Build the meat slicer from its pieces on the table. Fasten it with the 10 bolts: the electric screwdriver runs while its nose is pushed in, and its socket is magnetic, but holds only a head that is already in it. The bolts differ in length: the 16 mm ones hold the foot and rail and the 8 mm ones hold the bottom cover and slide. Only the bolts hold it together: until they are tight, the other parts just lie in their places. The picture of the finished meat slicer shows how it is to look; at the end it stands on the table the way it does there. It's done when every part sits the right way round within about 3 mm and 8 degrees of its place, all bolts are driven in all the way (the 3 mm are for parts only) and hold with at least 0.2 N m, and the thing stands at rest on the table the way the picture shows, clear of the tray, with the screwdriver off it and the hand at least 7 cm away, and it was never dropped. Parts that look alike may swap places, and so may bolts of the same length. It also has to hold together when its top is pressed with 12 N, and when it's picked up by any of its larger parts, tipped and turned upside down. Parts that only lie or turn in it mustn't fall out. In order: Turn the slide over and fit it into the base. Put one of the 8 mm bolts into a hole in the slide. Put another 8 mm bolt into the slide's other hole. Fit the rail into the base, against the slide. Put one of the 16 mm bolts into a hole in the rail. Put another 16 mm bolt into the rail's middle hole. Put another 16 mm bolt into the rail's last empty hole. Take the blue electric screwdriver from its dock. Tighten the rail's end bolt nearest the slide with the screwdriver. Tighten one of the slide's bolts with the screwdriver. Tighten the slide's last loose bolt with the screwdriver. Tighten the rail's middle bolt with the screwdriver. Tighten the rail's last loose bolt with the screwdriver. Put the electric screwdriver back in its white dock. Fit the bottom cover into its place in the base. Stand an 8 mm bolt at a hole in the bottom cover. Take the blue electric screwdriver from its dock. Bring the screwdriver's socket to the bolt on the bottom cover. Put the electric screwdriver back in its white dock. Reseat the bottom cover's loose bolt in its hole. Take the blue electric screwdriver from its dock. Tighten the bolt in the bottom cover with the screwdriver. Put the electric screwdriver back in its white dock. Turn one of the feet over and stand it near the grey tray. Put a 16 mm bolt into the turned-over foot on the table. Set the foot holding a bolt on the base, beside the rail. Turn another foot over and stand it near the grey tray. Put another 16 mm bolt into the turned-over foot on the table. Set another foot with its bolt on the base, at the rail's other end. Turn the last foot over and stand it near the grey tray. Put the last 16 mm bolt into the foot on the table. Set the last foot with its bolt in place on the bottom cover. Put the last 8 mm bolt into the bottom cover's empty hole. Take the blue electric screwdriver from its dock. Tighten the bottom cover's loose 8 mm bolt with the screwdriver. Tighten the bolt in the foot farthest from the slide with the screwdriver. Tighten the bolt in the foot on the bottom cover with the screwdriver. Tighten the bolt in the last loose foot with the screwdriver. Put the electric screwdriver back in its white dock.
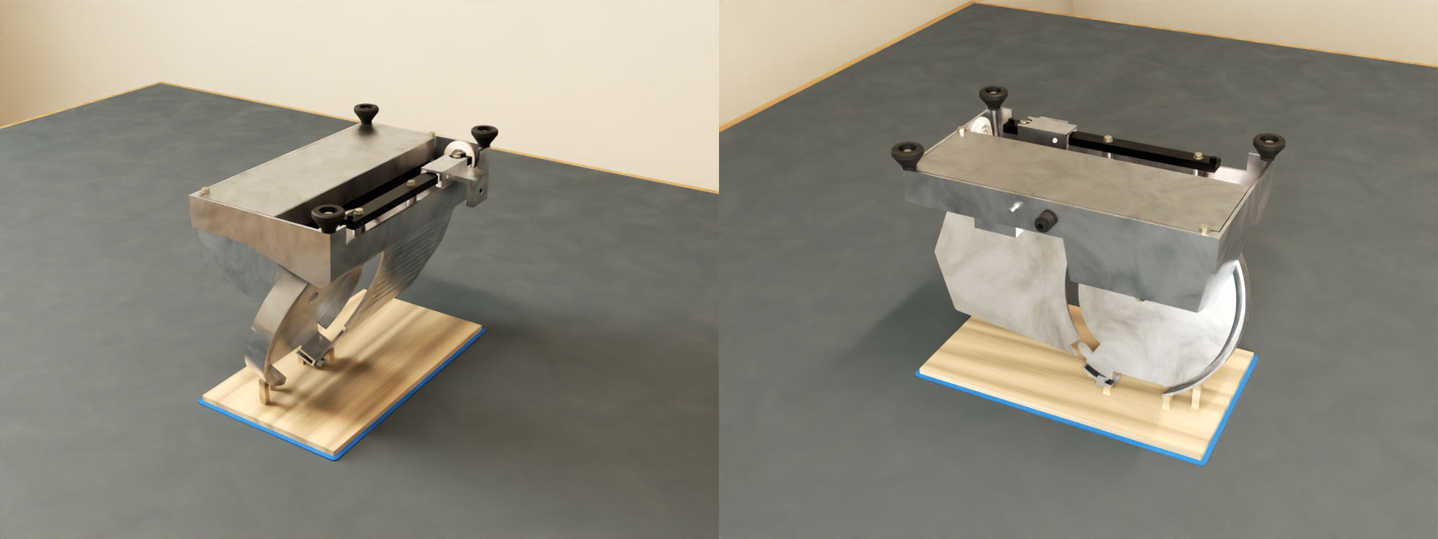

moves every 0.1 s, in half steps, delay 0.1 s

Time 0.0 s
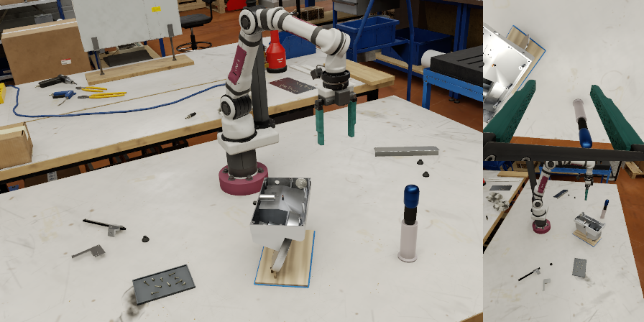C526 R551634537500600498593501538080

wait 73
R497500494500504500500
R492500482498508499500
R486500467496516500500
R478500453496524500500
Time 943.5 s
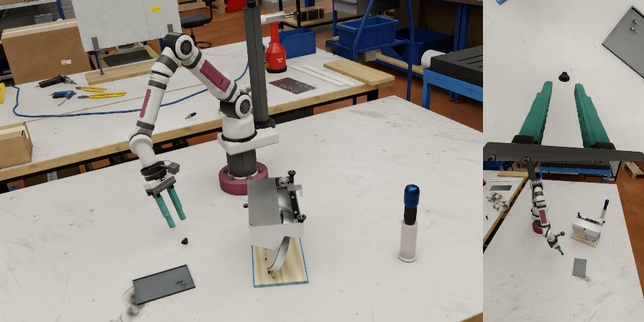C526 R437688536528594480439501420032

R501528498
R501516498
R500508500
hold
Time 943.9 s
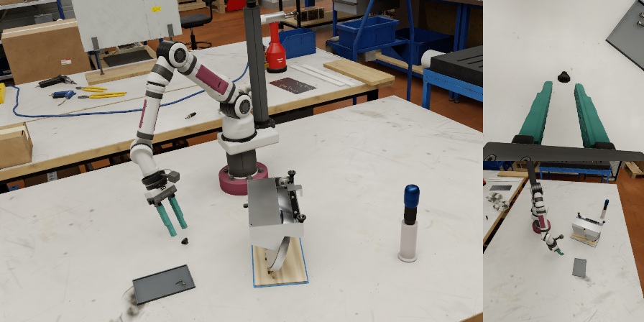C526 R437695536529593478439500421032

hold
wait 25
R501500498
R504504497500502500500
R505510496500504500500
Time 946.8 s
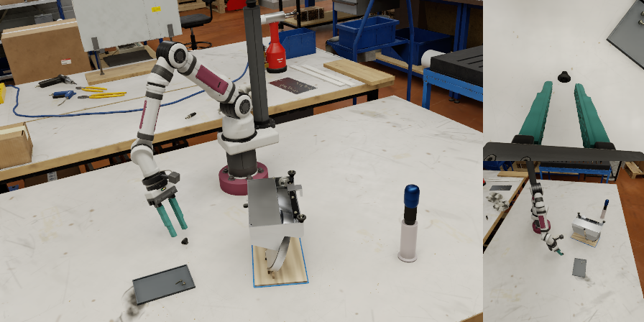C526 R437695536529593478439500421032

R507514492500504500500
R507518492500504500500
R508520493
R507520495499502502500
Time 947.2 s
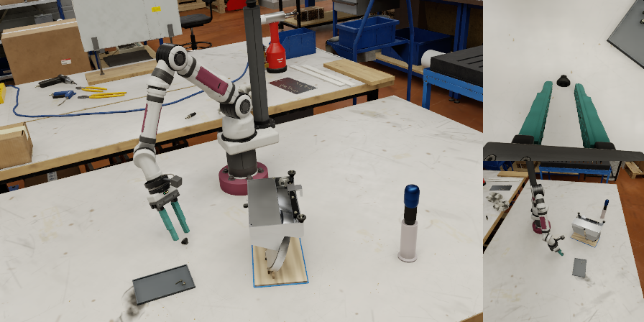C526 R439698535528593477437501423032

R506518494
R505512496
R503506499
R500504500
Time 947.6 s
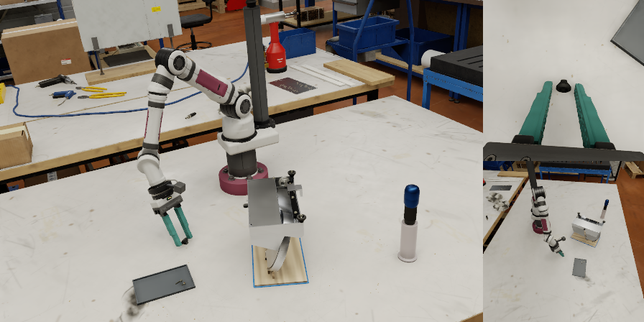C526 R440702534528593477436500423032

hold
hold
R500498500500500500468
hold
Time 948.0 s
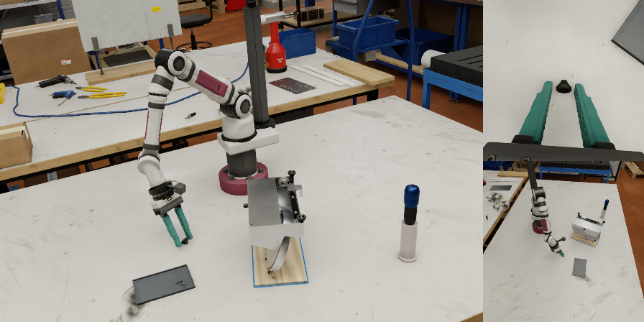C526 R440702534528593477436500423032

R500500500
hold
hold
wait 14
R500496500
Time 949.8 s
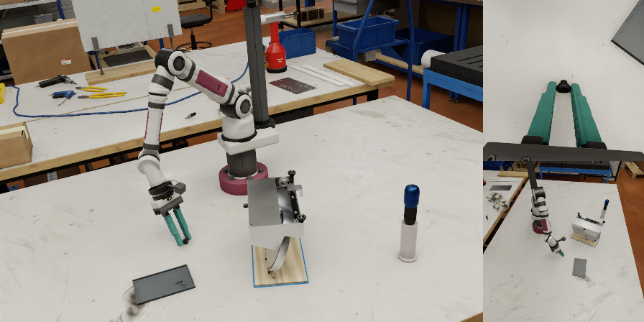C526 R440702534528593477436500423021

R503488499
R504478497503498499500
R508466498504496500500
R516454495510494503500
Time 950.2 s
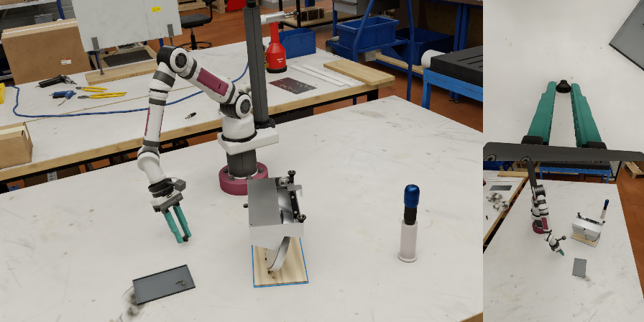C526 R441699533528594478437501423021

R524448493516490504500
R528450490523488508500
R524458493527488513500
R518466496529490518500
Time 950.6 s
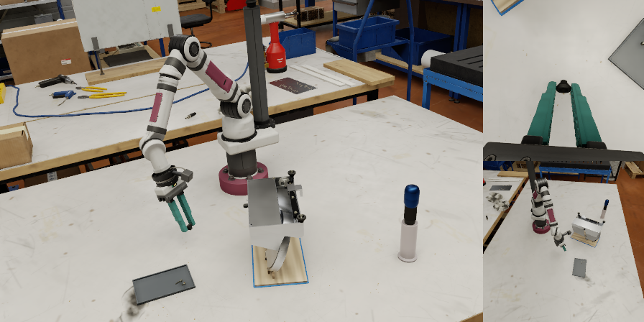C526 R446687532521598495443509418021

R511472497527494522500
R503480499525496525500
R497486501524498527500
R494492503523500529500
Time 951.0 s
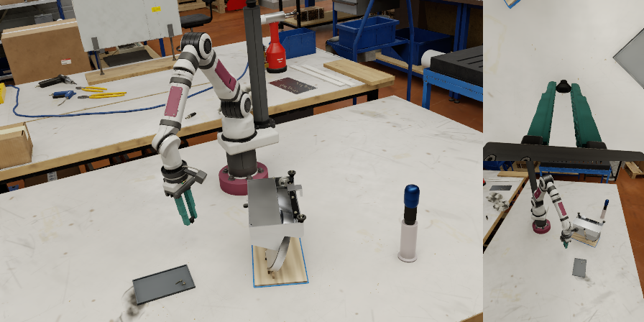C526 R447682532503599515443514419021

R491498504522500530500
R488504505519500531500
R488508505518502533500
R489512503516502534500
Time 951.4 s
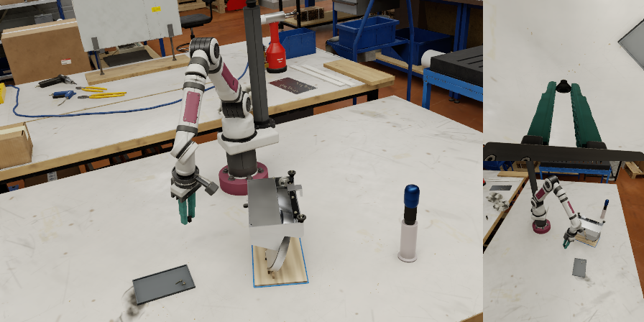C526 R444681533483595528440513421021

R487516502515500536500
R488520500514498533500
R488526500511498529500
R487534502507498524500
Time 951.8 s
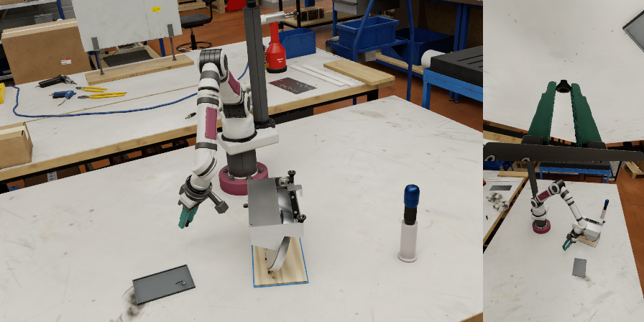C526 R442685533461584538438506422021

R488542505505498516500
R489548508502498508500
R489546508
R490538506
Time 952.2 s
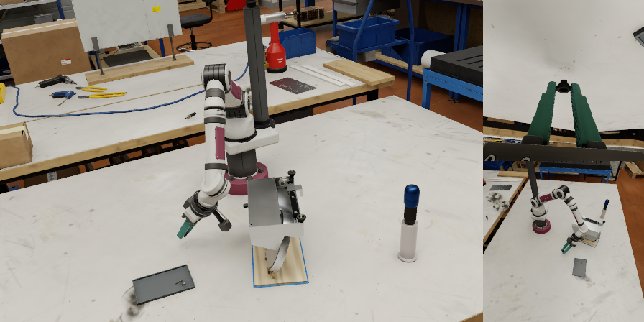C526 R439694534451578540438502421021

R494530503
R499520502
R500510500
R500506500
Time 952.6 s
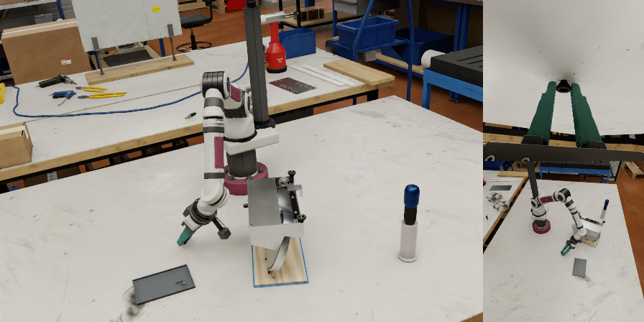C526 R438700535452578540438502421021

hold
hold
R500502500500500500500
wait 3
R500502500500500500515
R500502500500500500511
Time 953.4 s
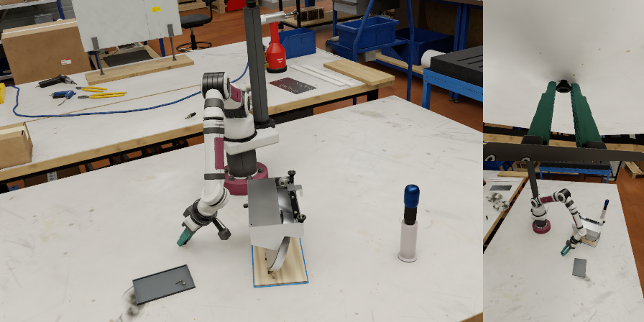C526 R438700535451578540438501421024

hold
hold
hold
hold
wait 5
